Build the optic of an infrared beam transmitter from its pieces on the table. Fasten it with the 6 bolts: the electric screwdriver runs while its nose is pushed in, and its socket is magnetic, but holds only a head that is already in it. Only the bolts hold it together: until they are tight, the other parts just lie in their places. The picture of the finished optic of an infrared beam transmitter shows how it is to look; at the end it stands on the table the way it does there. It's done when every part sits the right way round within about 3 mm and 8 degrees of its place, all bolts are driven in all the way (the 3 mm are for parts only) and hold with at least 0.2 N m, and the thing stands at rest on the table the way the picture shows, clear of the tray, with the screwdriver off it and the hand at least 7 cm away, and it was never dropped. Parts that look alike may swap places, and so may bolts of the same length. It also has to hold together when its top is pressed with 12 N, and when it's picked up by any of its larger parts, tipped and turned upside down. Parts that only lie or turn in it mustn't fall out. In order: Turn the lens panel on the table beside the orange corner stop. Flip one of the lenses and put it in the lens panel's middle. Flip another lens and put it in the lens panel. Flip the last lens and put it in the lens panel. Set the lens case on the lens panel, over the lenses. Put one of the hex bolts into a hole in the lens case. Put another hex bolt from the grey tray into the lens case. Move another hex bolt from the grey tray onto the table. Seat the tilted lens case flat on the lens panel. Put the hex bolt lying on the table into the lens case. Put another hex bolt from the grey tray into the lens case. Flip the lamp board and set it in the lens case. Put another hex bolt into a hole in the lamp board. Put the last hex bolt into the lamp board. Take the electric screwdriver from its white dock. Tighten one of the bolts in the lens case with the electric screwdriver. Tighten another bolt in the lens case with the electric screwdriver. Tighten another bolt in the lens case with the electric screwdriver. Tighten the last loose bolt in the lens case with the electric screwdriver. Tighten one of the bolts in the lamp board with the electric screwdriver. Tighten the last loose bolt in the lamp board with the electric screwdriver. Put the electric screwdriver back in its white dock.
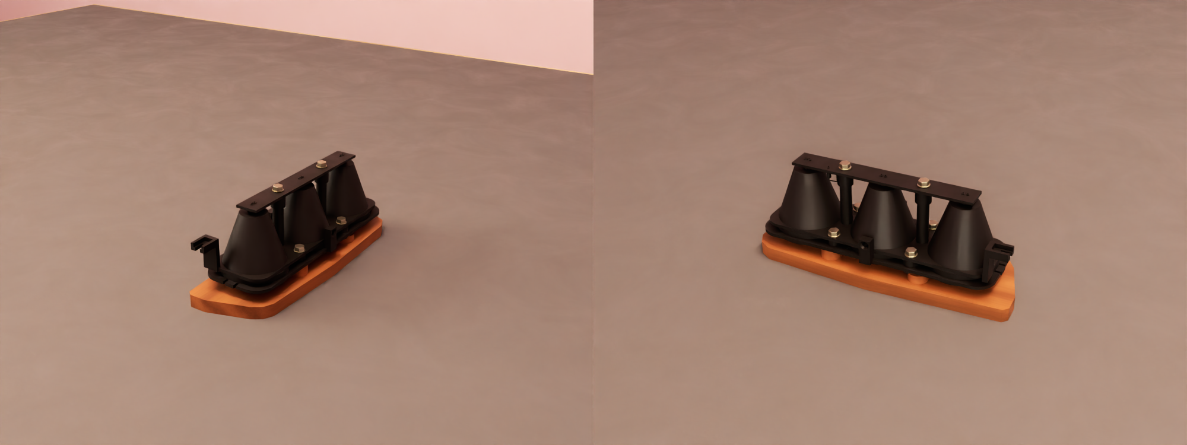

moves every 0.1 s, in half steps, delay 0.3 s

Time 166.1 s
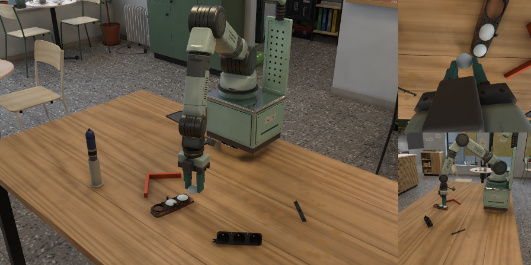C527 R489706551501600499416501554036e504576590

R426528478500530500500
R444532484500522500500
R465528489500514500500
R483520494
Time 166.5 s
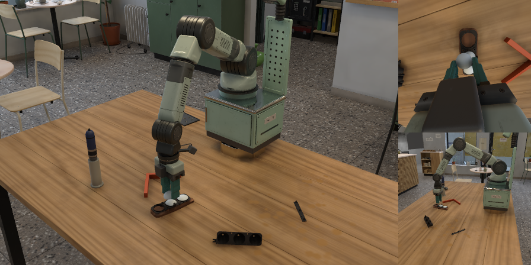C527 R470708546501600500434501575036e495583589

R492510497500502502500
hold
R500502500
hold
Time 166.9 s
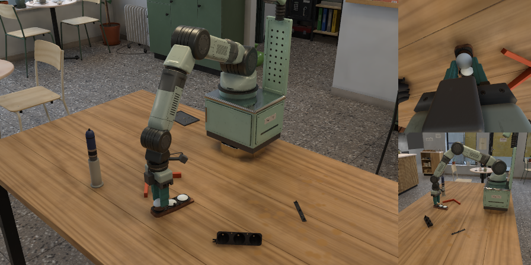C527 R464713544501600500441501580036e491591587

hold
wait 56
R502504500
R502508502500500502500
R502512502
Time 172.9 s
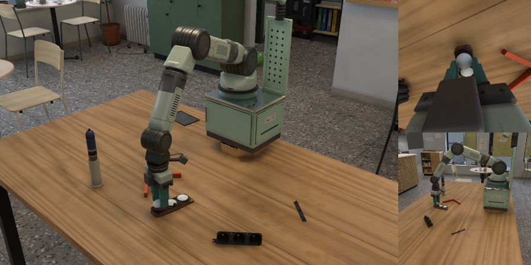C527 R463714544500600500441500580036e491591587

R502512502
R500512500
R500510500
R498506498
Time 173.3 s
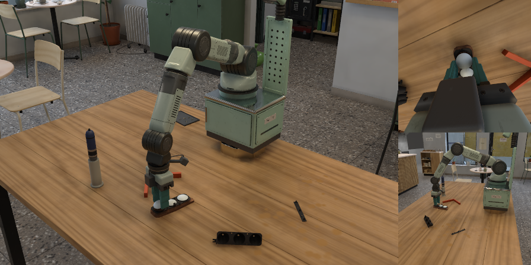C527 R464715544499600500441500580036e491592587

R498502498498500502500
R498500498
R498498498497500504500
R497500496497500506500
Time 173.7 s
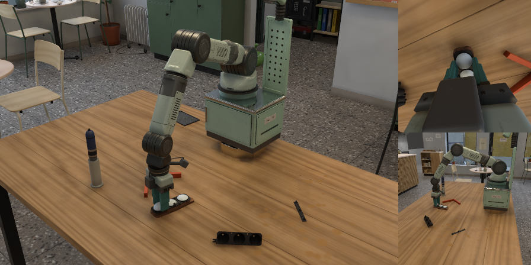C527 R464717544499600499441500580036e491594586

R496500497495500507500
R498502498
hold
hold
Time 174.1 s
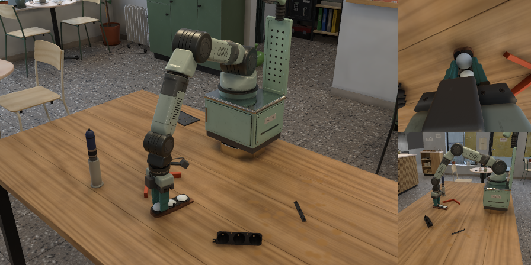C527 R463717543496600497441500580036e492593586

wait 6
R500502500500500500515
R500502500500500500505
hold
R500500500500500500497
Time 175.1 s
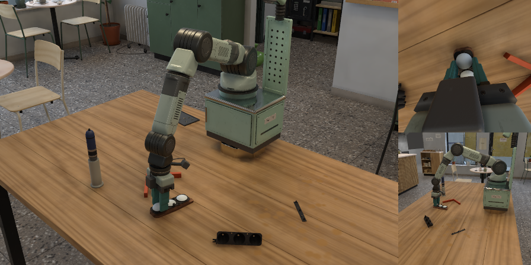C527 R463717543495600496441500581036e493593585

hold
hold
R500500500500500500497
hold
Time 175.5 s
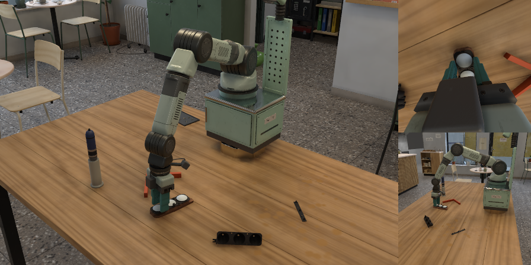C527 R463717543495600496441500581041e493593585

hold
R500500500500500500497
hold
hold
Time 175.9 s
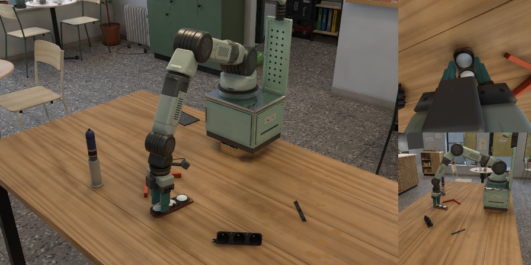C527 R463717543495600496441500581045e493593585

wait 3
R500500500500500500503
hold
hold
R500500500500500500497
hold
hold
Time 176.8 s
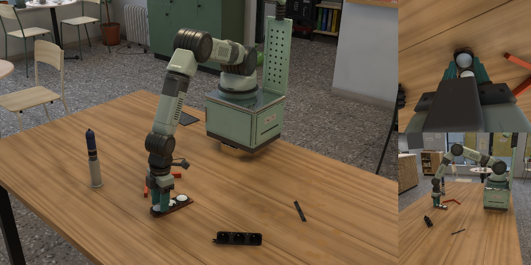C527 R463717543495600496441500581043e493593585

hold
hold
hold
hold
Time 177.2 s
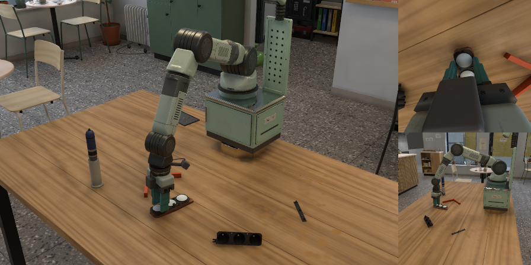C527 R463717543495600496441500581040e493593585

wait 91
R500498500
R498494500
R500488500
R502476498498498500500
R506466497498492500500
R515454492498480502500
R530450488498466502500
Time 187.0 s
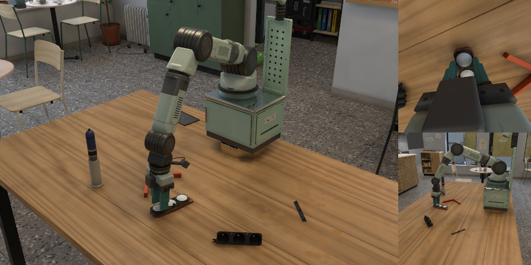C527 R463716543495600496441500580040e493592586

R543450480497448504500
R552454475497434506506
R561464470495426507500
R561474470495426509500
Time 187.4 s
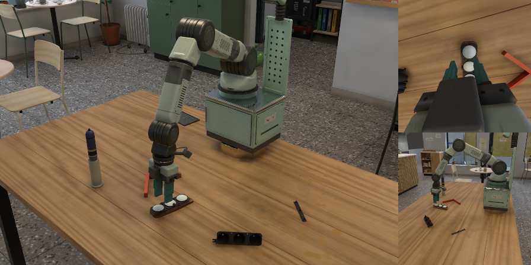C527 R467706541495600493427501569040e495585589

R565482470495422509500
R563486468494422511500
R565492468494422513500
R563494466494424513500
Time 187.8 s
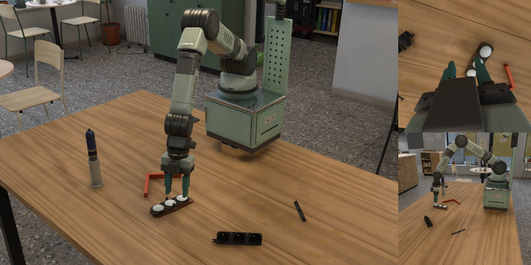C527 R479699535494599487403497523046e498578591

R563498466494424515500
R561502466494426517500
R563506464496424518500
R561508464495424520500
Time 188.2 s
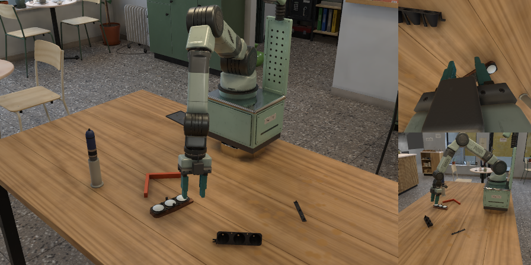C527 R492698529494598480406488467046e502576590

R561512464493426521500
R561518464493428521500
R560526462495430522500
R552532461495438522500
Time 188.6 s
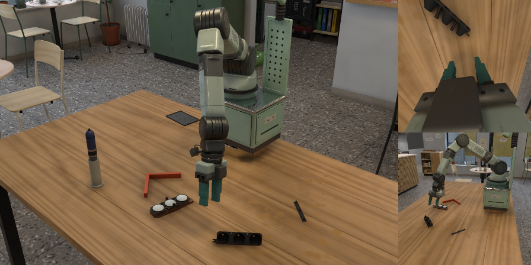C527 R505699521494596473439475425046e507577587

R539536467496450518500
R528534471496464514500
R515524480497480508500
R510518489497490504500
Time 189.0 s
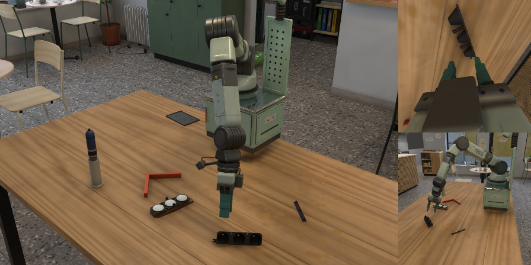C527 R517705513494594466485466407046e515582581

hold
hold
R498500500500500500500
hold
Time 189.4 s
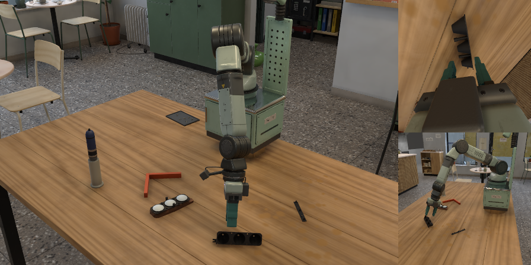C527 R520710510494593464500464407046e519588578

R500500500
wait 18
R500502498
R500506498
R499512496
R499518492
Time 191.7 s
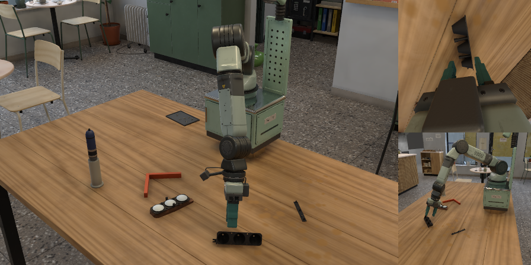C527 R520710510494593464500464407046e520588577

R500524488
R500528488498498500500
R500526488
R499520490
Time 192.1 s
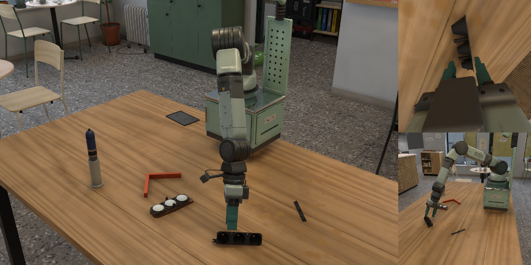C527 R520712509494593464500464407046e520590576

R501514494
R501510496
R500506498
hold
